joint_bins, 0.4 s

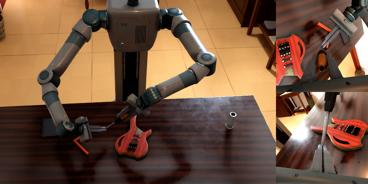R joints 57 39 -65 67 -59 92 -72, 583 -195 98, -43 71 -56, 89 23 -40, 2. L joints 89 19 -97 84 -61 57 35, 611 -94 222, -19 -57 -79, -28 -74 61, 27. Torso joints 730. Base. Camera 1805 -134 1547, -72 7 -69, 8 100 3

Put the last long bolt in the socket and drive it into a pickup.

128 128 128 128 128 128 128 0 130 128 125 130 129 124 146 0 128 128 128 128
